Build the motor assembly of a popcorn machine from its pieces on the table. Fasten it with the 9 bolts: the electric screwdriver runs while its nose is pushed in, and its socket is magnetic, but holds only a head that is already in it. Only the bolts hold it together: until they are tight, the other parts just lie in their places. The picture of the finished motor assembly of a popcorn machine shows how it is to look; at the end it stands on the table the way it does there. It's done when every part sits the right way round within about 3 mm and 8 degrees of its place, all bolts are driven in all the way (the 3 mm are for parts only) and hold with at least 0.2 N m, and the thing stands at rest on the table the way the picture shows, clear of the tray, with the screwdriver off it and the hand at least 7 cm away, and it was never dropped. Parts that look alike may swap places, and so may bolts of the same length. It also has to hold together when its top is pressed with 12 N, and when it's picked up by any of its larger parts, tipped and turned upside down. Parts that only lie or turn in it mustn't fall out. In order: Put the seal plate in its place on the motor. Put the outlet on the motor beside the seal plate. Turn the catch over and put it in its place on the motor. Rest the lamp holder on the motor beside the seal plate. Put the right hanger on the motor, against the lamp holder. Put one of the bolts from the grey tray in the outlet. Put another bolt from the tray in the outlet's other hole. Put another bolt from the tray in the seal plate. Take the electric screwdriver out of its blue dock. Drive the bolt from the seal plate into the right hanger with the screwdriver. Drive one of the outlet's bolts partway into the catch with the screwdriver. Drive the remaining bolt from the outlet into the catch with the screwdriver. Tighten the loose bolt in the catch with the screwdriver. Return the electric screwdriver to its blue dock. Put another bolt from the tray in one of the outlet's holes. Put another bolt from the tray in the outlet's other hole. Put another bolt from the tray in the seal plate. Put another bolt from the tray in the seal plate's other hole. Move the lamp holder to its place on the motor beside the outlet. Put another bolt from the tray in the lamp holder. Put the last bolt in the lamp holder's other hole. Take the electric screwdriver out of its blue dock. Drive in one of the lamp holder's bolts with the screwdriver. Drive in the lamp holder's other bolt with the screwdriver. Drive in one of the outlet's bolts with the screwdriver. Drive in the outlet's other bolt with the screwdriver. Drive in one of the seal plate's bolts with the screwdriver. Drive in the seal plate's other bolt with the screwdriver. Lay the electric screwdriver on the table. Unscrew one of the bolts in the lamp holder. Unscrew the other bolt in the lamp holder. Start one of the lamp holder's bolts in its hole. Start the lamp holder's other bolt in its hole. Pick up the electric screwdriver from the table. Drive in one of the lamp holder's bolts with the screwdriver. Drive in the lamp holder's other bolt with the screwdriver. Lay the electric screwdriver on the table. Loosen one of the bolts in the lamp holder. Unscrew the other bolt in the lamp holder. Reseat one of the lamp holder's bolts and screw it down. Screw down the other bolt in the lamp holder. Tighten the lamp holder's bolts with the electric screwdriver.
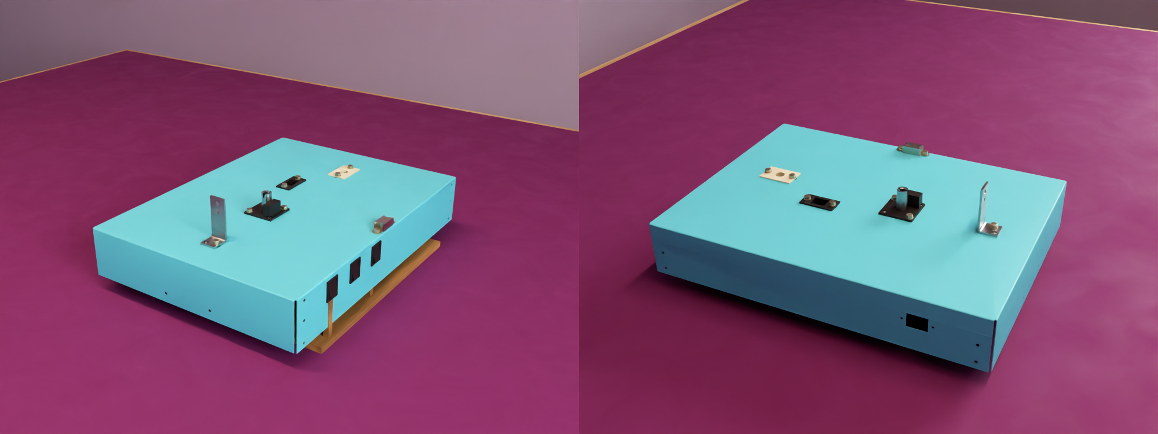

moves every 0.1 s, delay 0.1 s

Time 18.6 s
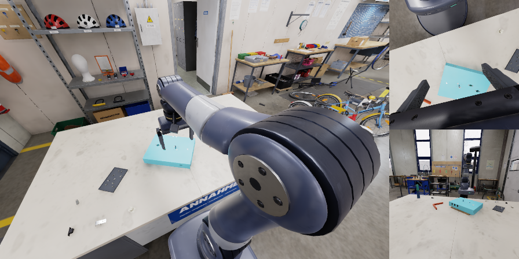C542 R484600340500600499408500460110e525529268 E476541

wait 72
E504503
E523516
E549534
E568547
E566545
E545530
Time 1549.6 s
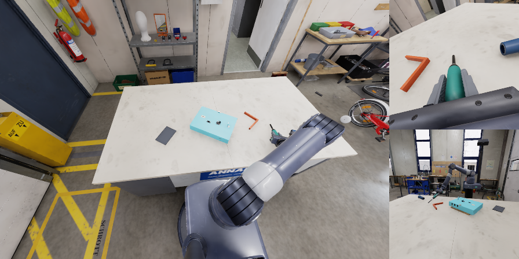C554 R642698387522544587597500475031e603594318 E494554

R498505498
R498504498
R499503498
R499504497
R500504497
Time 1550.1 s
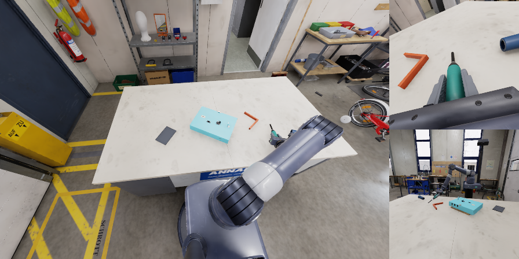C554 R642700386522545587597500475031e603596317 E494554

R500505498
R499505498
R499505499
R500504499
R500504499
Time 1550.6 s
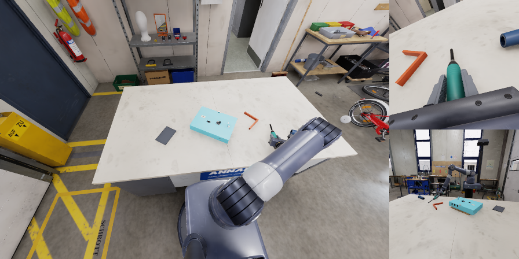C554 R642703386522545587597500475031e604598317 E494554

R500504499
R499505499
R499505498
R499505498
R500505498
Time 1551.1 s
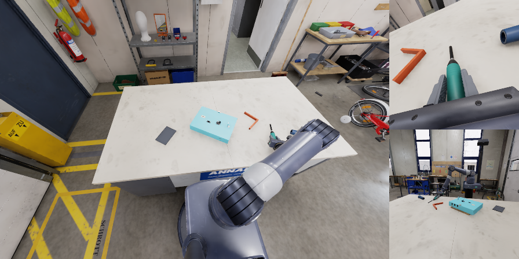C554 R642706385522545587597500476031e605600317 E494554

R500505498
R500504498
hold
R500499500500500500500
R500499500499500500500
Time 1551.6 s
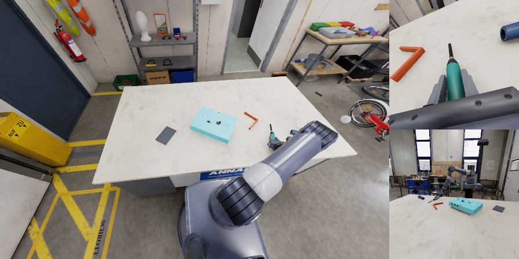C554 R642707385522545587597500476031e605602317 E494554

hold
hold
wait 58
R499499500500501500523
hold
hold
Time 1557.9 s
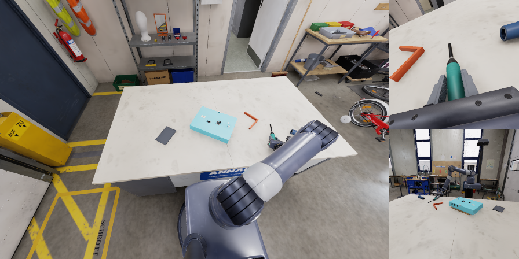C554 R642707385522545586597500475036e605601318 E494554

R500500499
hold
hold
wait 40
R499498499
R498490497
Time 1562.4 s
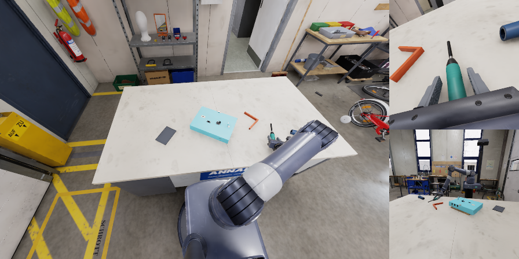C554 R642707385522546586597500475054e605601317 E494554

R496479494500499500503
R492467496499496498500
R485460500499492496490
R475459507499487494500
R465462512498482492485
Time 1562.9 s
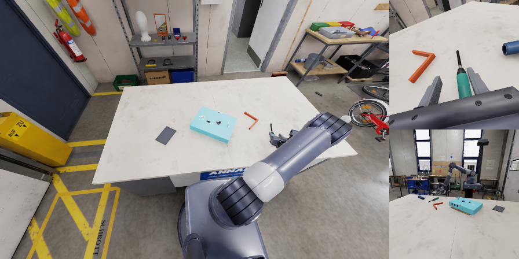C554 R637692384517546587599496483049e602589315 E494554

R458468515497478490500
R454474516497475489493
R454480514498474489500
R455484511498474489494
R457487511498474488500
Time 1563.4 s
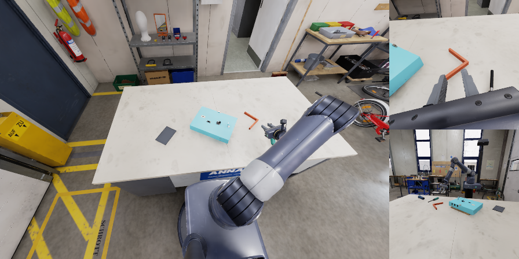C554 R611677392485550585592475531025e591572318 E494554

R458488513498474488495
R460490514499474489500
R462492513499475489497
R464494511499475488500
R464497509499475488500
